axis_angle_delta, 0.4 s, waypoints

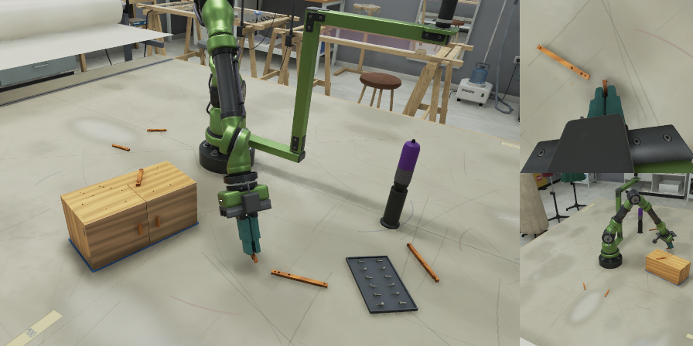R 343 303 809, 26 39 -88, 83 -55 -1, 6. Camera 879 607 1348, -75 -42 -51, -52 85 6

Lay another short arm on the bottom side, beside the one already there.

position: -8.2 3.5 5.2; rotation: -0.81 0.58 -0.12 28.4; gripper: 0.4
